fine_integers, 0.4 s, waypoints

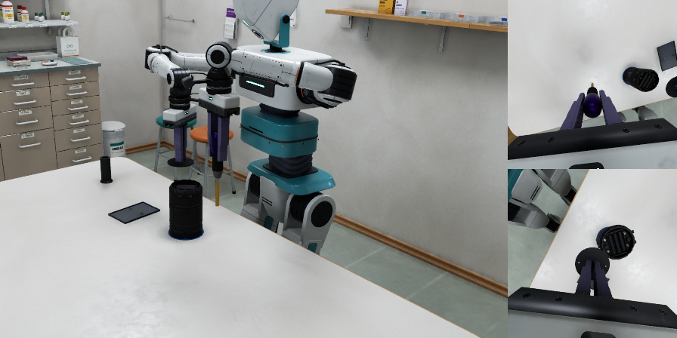R 414 -25 226, -1 -1 -100, 85 52 -1, 7. L 473 298 345, 1 0 -100, 0 -100 0, 35. Base. Camera 1179 1447 805, -55 -76 -35, -82 57 4
41364,-2511,22621,-15305,-27368,185,677,47328,29837,34504,-31403,20,-100,3497,0,0,0

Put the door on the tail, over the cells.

46341,4168,22109,-8430,-30256,8,20,47343,29843,34621,-31470,48,-73,27,-3,-3,1
